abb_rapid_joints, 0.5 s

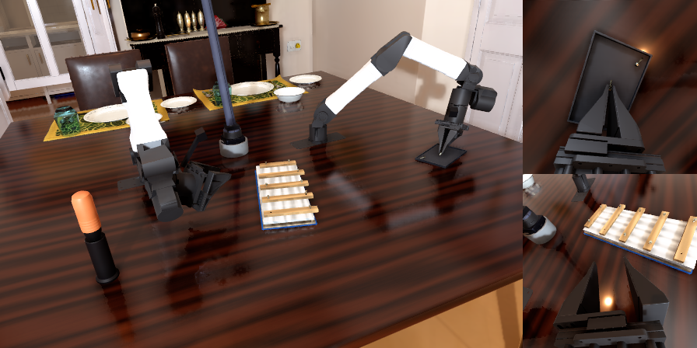R joints 2 28 106 75 35 58, 326 -129 99, -31 81 -50, 94 34 -3, 45. L joints -55 47 68 76 70 63, 368 569 21, 17 -35 -92, -87 -49 3, 6. Camera 1188 -324 542, -84 29 -46, 36 93 -7
T_ROB_R: MoveAbsJ [2.1,28.1,106.3,74.8,34.6,57.6], vmax, fine, tool0;
T_ROB_R: g_MoveTo 44.7;
T_ROB_L: MoveAbsJ [-54.6,47.3,68.1,76.1,70.2,63.3], vmax, fine, tool0;
T_ROB_L: g_MoveTo 5.9;

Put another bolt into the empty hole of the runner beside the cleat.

T_ROB_L: MoveAbsJ [-48.1,34.1,75.9,75.3,75.2,63.2], vmax, fine, tool0;
T_ROB_L: g_MoveTo 0.0;
